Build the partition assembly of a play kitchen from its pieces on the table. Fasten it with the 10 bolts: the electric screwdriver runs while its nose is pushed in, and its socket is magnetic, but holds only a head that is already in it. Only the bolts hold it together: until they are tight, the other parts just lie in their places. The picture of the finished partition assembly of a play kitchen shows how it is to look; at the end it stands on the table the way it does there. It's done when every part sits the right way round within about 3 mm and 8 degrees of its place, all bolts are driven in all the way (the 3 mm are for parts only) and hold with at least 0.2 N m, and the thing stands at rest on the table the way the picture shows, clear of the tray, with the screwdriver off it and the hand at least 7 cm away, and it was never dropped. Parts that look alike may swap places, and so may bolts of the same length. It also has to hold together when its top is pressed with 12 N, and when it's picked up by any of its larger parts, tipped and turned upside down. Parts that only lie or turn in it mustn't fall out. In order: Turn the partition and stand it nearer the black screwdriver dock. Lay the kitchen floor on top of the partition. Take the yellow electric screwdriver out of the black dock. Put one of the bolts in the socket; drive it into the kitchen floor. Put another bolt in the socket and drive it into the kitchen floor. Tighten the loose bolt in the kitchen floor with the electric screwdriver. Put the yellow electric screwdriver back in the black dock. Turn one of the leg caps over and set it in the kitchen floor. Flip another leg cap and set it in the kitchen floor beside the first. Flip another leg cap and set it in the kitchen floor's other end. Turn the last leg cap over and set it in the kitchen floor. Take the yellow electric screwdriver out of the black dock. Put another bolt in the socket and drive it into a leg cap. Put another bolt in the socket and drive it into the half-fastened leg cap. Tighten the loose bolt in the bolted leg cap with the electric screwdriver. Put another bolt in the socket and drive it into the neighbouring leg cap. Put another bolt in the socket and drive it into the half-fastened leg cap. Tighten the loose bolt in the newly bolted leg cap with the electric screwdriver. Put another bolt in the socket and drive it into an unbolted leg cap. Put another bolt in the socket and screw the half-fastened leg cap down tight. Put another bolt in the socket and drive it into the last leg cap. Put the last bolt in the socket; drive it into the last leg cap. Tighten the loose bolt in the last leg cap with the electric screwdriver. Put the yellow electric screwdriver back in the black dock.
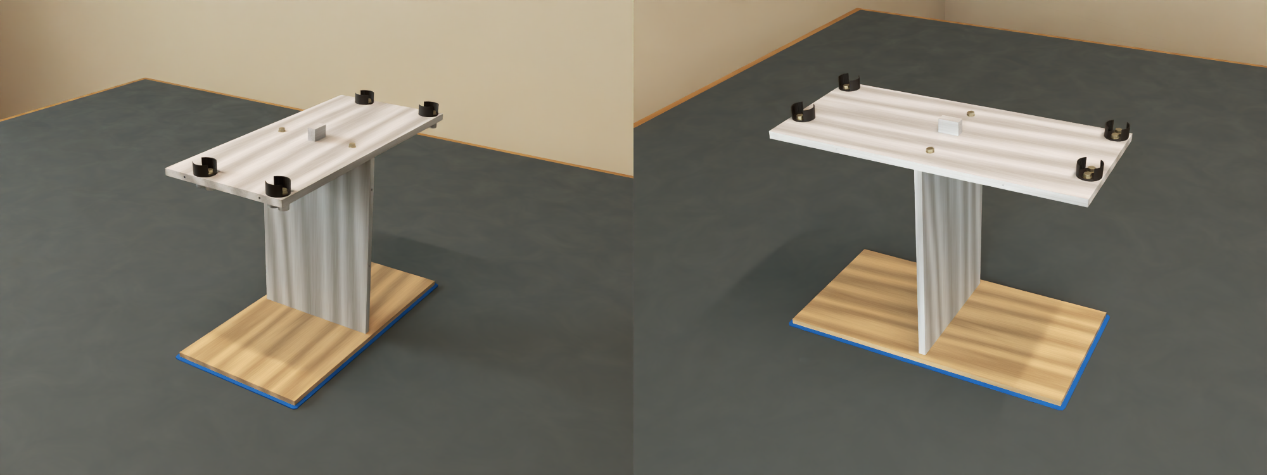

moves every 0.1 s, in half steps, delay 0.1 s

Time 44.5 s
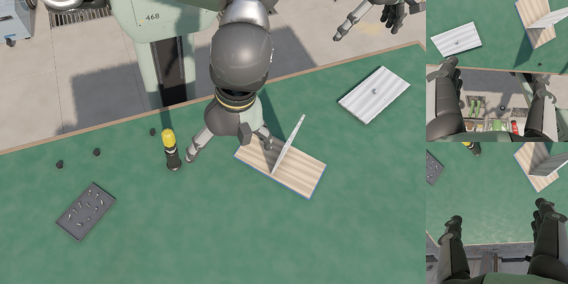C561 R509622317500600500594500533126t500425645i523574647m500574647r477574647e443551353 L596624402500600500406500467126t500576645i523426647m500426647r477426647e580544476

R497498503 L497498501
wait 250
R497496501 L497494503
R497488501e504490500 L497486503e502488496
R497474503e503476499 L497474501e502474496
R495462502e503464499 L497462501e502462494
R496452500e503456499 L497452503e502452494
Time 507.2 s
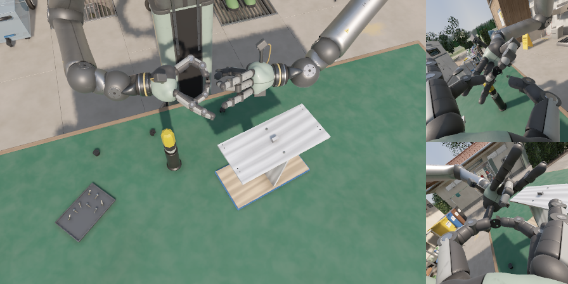C561 R499646377600500508507546412015t500480629i523591638m500513631r477589640e393647437 L504646378401501488490548587037t500528629i523399631m500474630r477397629e617596436

Ri500502498
Ri500503498
Ri500502498
Ri500499500
Ri500499500
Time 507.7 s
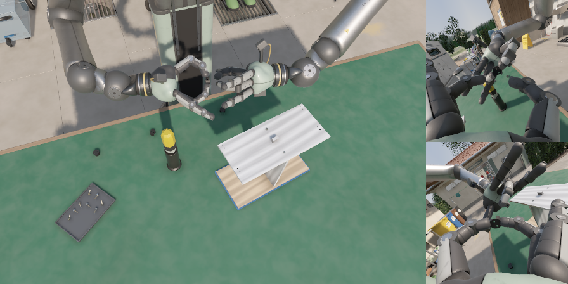C561 R499646377600500508507546412015t500480629i523594637m500513631r477589640e393647437 L504646378401501488490548587037t500528629i523397629m500474630r477397629e617596436

Ri500497502
Ri500497502
hold
hold
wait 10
L495498502
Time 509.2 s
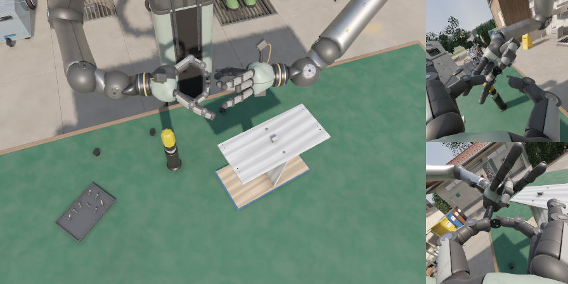C561 R499646377600500508507546412015t500480629i523589639m500513631r477589640e393647437 L504646378401501488490548587037t500528629i523397629m500474630r477397629e617596436

L488498501503502499500
L480498500
L475498498503500497500
L476498500
L480498500503500499500
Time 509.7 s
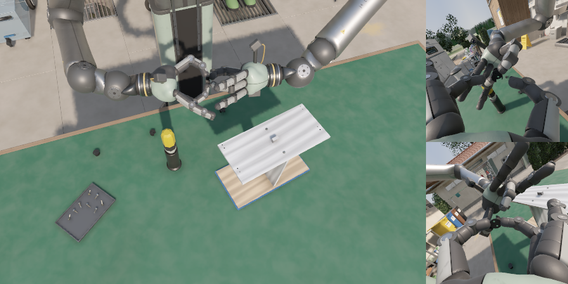C561 R499647377600500508507546412015t500480629i523589639m500513631r477589640e393647437 L499646377401503489491546589037t500528629i523397629m500474630r477397629e615597433

L487500501e490500487
L491500500
L495498502
hold
hold
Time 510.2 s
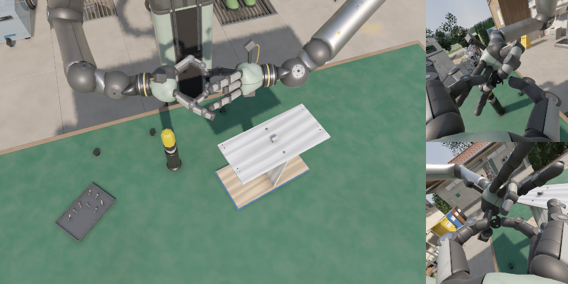C561 R499647377600500508507546412015t500480629i523589639m500513631r477589640e394646437 L496646377401503489492545589037t500528629i523397629m500474630r477397629e614597431

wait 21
Lt500498500m500502500
Lt500494500m500505500
Lt500491500m500509500
Lt500489500m500511500
Lt500500499i500502501m500502499r500501501
Lt500499499i500505504m500503498r500506505
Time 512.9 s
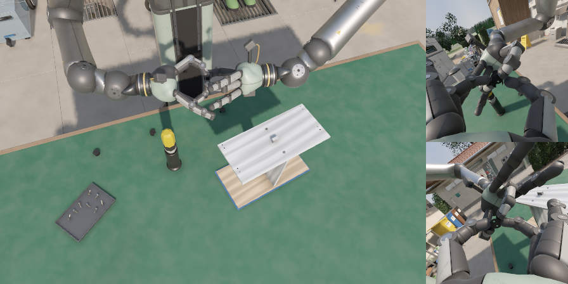C561 R499646377600500508507546412015t500480629i523589639m500512631r477589640e394646437 L496646377401503489492545589020t500520629i523397629m500483630r477397629e614597431

Li500506505m500502498
Lt500498499i500506505m500504499r500506505
Lt500498499i500506505r500506505
Lt500497499i500507505m500504499r500506505
Li500507504r500507505
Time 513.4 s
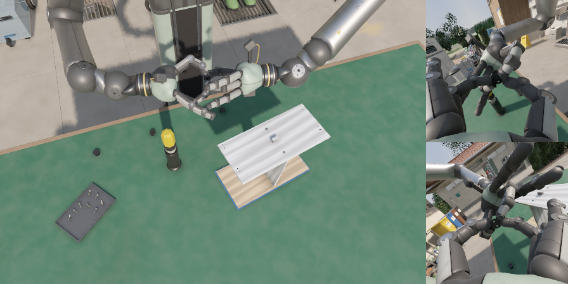C561 R499647377600500508507546412015t500480629i523589639m500512631r477589640e393646437 L496646377401503489492545589018t500520628i523405636m500484629r477405635e614597431

Li500507504m500504499r500504503
Li500507504r500501501
Lt500497500i500506503m500504499r500501500
Li500505503r500500499
Lm500505498
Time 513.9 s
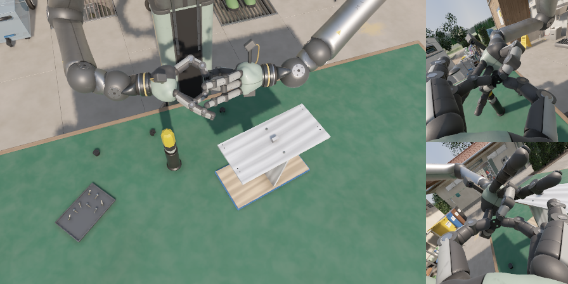C561 R499647377600500508507546412015t500480629i523589639m500512631r477589640e393646437 L496646377401503489492545589017t500519628i523416642m500484630r477411640e614597431

hold
Rr500499500
Ri500499501 Lt500497499
hold
hold
Rr500500501
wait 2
Rr500499500
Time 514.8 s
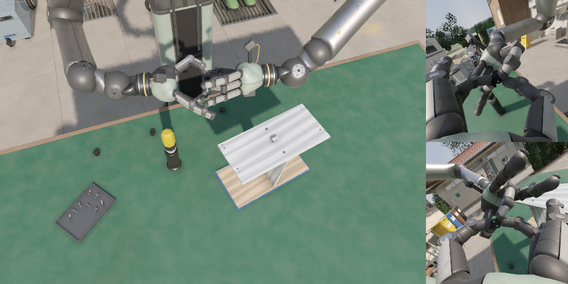C561 R499647377600500508507546412015t500480629i523588640m500512631r477588640e393646437 L496646377401503489492545589016t500518629i523418643m500484630r477414642e614597431

Rr500501499
Rr500501499
Rr500499500
Rr500499500
hold
Rt500501500m500498499
Rt500499500m500499500r500501500
Rm500501500
Rt500499500
Rt500499500m500502500
Rt500498500
Rt500494501i500501499m500506500r500501499
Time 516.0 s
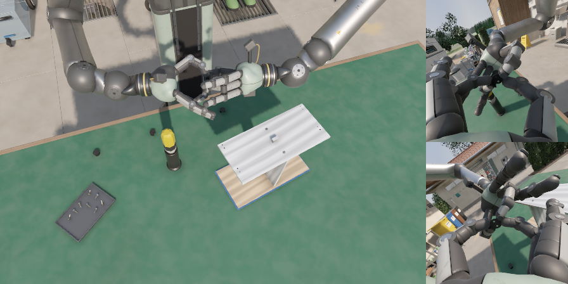C561 R499647377600500508507546412018t500479629i523588640m500514631r477588640e393646437 L496646377401503489492545589016t500518629i523418643m500484630r477414642e614597431

Rt500491501i500508495m500511499r500508495
Rt500495500i500511492m500510500r500511492
Rt500499500i500511492m500505500r500511492
Ri500505496r500508494
Rt500503500m500499500r500505496
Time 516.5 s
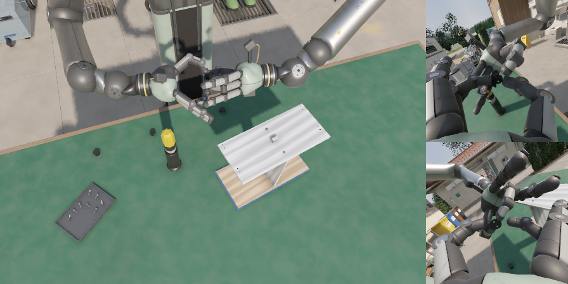C561 R499646377600500508507546412033t500473629i523597634m500524630r477598633e394646437 L496646377401503489492545589016t500518629i523418643m500485630r477414642e614597431

Rt500502500i500504496
Rr500501499
Ri500503497
Ri500503498
R497498503i500502498
R493498501i500504496r500502498
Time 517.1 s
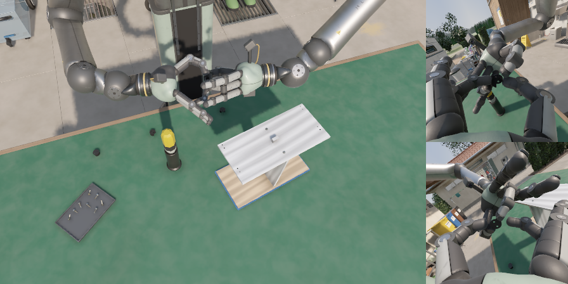C561 R499646377600500508507546412030t500475629i523600632m500523630r477601631e393646437 L496646377401503489492545589016t500518629i523418643m500485630r477414642e614597431

R485500500i500502498
R474500500
R462498501
R456498500
R454498500
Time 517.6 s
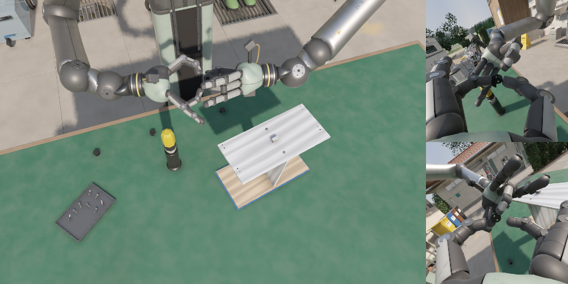C561 R494646376600500508507546412030t500475629i523602629m500523630r477601631e390645438 L496646377401503489492545589016t500518629i523418643m500485630r477414642e614597431

R455498498
R468500499
R487500501
R497498501
hold
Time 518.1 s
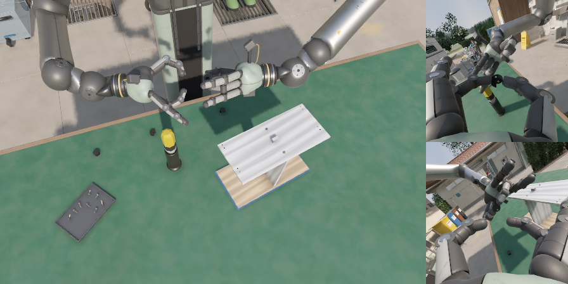C561 R484646375600500508507546412030t500475629i523602629m500523630r477601631e384641439 L496646377401503489492545589016t500518629i523418643m500485630r477414642e614597431

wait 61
Lm500505499
hold
hold
Lm500505498
hold
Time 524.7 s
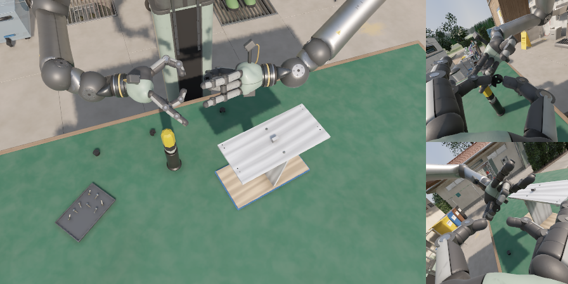C561 R484646375600500508507546412030t500475629i523602629m500523630r477601631e385641439 L496646377401503489492545589016t500518629i523418643m500485631r477414642e614597431

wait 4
Lm500505497
R498498504 L502500501496502498500
R495498502 L504500502490504498500
R490498502 L509500504479508493500
R486500507501496503500 L515502505468514488500
R482504516499492506500 L521504503456520485500
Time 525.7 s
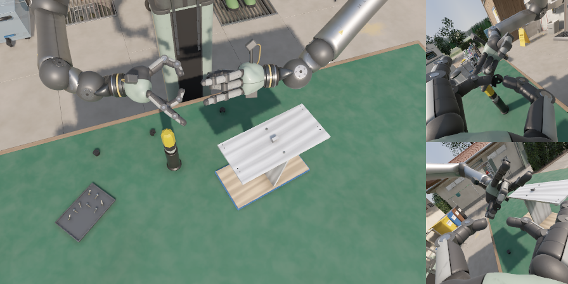C561 R482646376600501509507547412030t500475629i523602629m500523630r477601631e383640439 L498647377400507495500558581016t500518629i523418643m500485630r477414642e614593429

R477510527500486511500e459470478 L523504501445524485500
R474518539502480516500e446456468 L527506503442526483500
R471526546503478523500e438444462 L530506502442528483500
R464532548501478529500e439438460 L532506501439530484500e493456477
R457536538500482535500 L534506502441532485500e494462484
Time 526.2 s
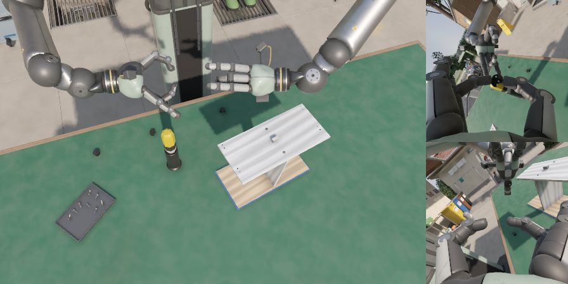C561 R476652385596516524513549414030t500475629i523602629m500523630r477601631e372631433 L505649378403522510524587542016t500518629i523418643m500485630r477414642e613582423

R454538526499488537500e450436465 L535506500443534486500e492462483
R450540511497492538500 L535506500443536486500e489458480
R447542496496496540500e469448467 L535506500442538488500e488460482
R448540484495500537500 L538504499444538489500e489466486
R448540479491500535500e486458472 L538504497446538489500e486462483
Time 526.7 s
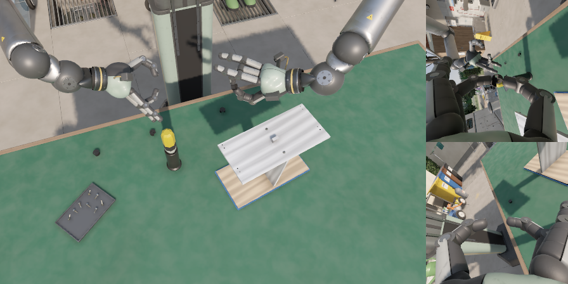C561 R462663388582548531503551414030t500475629i523602629m500523630r477601631e360616425 L515652377412542523538590481016t500518629i523418643m500485630r477414642e611572419

R447542477491502535500 L540510498446542489500e484464482
R447540472491504535500 L541506496448544490500e485468485
R447536470490504533500 L540500493449544491500e486468487
R447540470490504533500 L543504492449546491500e484470486
R448540473490506533500 L544506493451548492500e482470486
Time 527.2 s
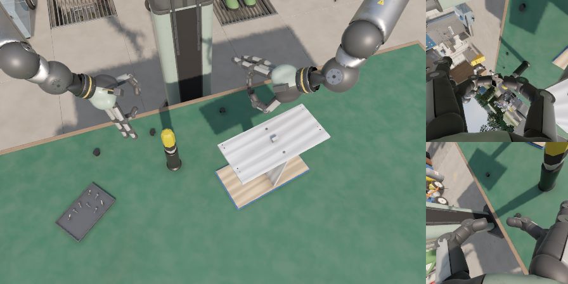C561 R447676380563574524485542410030t500475629i523602629m500523630r477601631e356607419 L527655376428563529526564427016t500518629i523418643m500485630r477414642e608562416

R449538471488506532500 L545504491452550490500e484472486
R448540473488506532500 L545504491454550491500e483474488
R448540473488506532500 L546504490456552492500e486478492
R448540473490506533500 L548504490458554491500e488484493
R449538471490506533500 L546504490460556491500e488486493
